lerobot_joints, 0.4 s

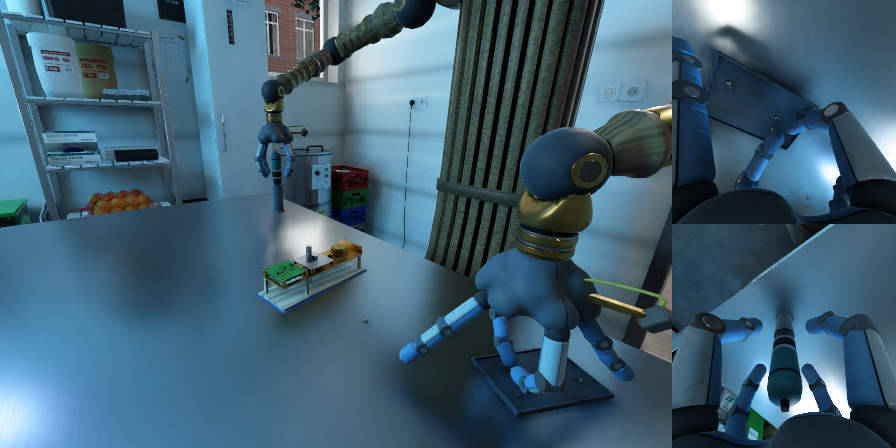R joints 97 85 -121 115 71 -65 9, 413 -574 159, -1 0 -100, 97 25 -1, 90, tips 0 -55 179, 54 0 179, 0 55 179, -55 0 179. L joints 75 62 -118 100 55 -70 -93, 540 393 19, 0 0 -100, 65 76 0, 8, tips 0 14 163, 140 0 163, 0 -14 163, -146 0 158. Torso joints 474. Base. Camera 945 519 345, -57 -76 -32, -80 60 1
{"right_j1.pos": 97.3, "right_j2.pos": 84.9, "right_j3.pos": -120.8, "right_j4.pos": 115.1, "right_j5.pos": 70.9, "right_j6.pos": -65.3, "right_j7.pos": 9.2, "right_grip.pos": 46, "right_thumb_x.pos": 0.0, "right_thumb_y.pos": -54.5, "right_thumb_z.pos": 179.1, "right_index_x.pos": 54.3, "right_index_y.pos": 0.1, "right_index_z.pos": 178.8, "right_middle_x.pos": 0.2, "right_middle_y.pos": 54.9, "right_middle_z.pos": 178.7, "right_ring_x.pos": -54.6, "right_ring_y.pos": -0.3, "right_ring_z.pos": 178.6, "left_j1.pos": 75.0, "left_j2.pos": 61.5, "left_j3.pos": -118.2, "left_j4.pos": 99.6, "left_j5.pos": 54.9, "left_j6.pos": -70.4, "left_j7.pos": -92.7, "left_grip.pos": 4, "left_thumb_x.pos": 0.0, "left_thumb_y.pos": 14.2, "left_thumb_z.pos": 163.1, "left_index_x.pos": 140.0, "left_index_y.pos": 0.1, "left_index_z.pos": 162.8, "left_middle_x.pos": 0.1, "left_middle_y.pos": -13.5, "left_middle_z.pos": 162.7, "left_ring_x.pos": -145.6, "left_ring_y.pos": 0.0, "left_ring_z.pos": 158.0, "t1.pos": 474.0, "forward.pos": 0.0, "left.pos": 0.0, "turn_left.pos": 0.0}

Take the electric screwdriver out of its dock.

{"right_j1.pos": 96.9, "right_j2.pos": 82.8, "right_j3.pos": -122.4, "right_j4.pos": 113.3, "right_j5.pos": 68.6, "right_j6.pos": -64.2, "right_j7.pos": 9.2, "right_grip.pos": 46, "right_thumb_x.pos": 0.0, "right_thumb_y.pos": -53.9, "right_thumb_z.pos": 179.1, "right_index_x.pos": 54.8, "right_index_y.pos": 0.1, "right_index_z.pos": 179.0, "right_middle_x.pos": 0.2, "right_middle_y.pos": 54.2, "right_middle_z.pos": 178.9, "right_ring_x.pos": -54.8, "right_ring_y.pos": -0.3, "right_ring_z.pos": 178.6, "left_j1.pos": 75.0, "left_j2.pos": 61.5, "left_j3.pos": -118.2, "left_j4.pos": 99.6, "left_j5.pos": 54.9, "left_j6.pos": -70.4, "left_j7.pos": -92.7, "left_grip.pos": 4, "left_thumb_x.pos": 0.0, "left_thumb_y.pos": 14.2, "left_thumb_z.pos": 163.1, "left_index_x.pos": 145.6, "left_index_y.pos": 0.1, "left_index_z.pos": 157.1, "left_middle_x.pos": 0.1, "left_middle_y.pos": -13.4, "left_middle_z.pos": 163.2, "left_ring_x.pos": -146.0, "left_ring_y.pos": 0.0, "left_ring_z.pos": 157.9, "t1.pos": 474.0, "forward.pos": 0.0, "left.pos": 0.0, "turn_left.pos": 0.0}
